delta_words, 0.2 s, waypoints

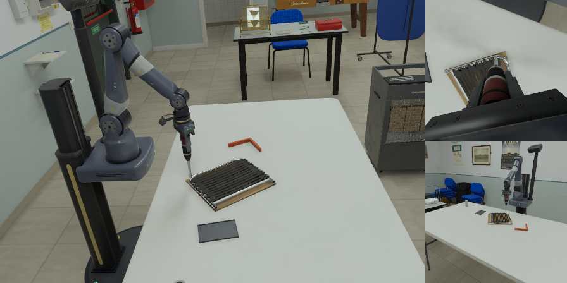R -192 785 1413, -1 100 0, -49 0 87, 37. Base. Camera 986, -5 48 88, 100 10 0

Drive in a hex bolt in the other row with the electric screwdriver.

R right 13 up 8 near 2 cw 14 close 37 B500500500
